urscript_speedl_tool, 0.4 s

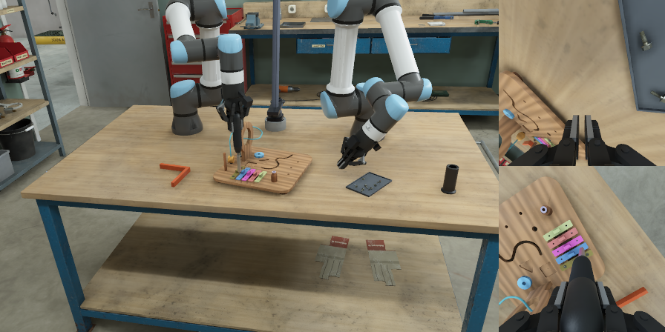R -76 560 1418, 0 100 -2, -81 -1 -58, 30. L 301 719 1398, -53 82 22, 32 44 -84, 6. Camera 796, -2 46 89, 100 5 0

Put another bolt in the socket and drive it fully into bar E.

speedl(in_tool([-0.002, 0.004, 0.010, 0.00, 0.00, 0.00]), a=5) # right
rq_move(194) # right
speedl(in_tool([0.010, 0.033, -0.009, -0.21, 0.34, 1.22]), a=5) # left
rq_move(231) # left
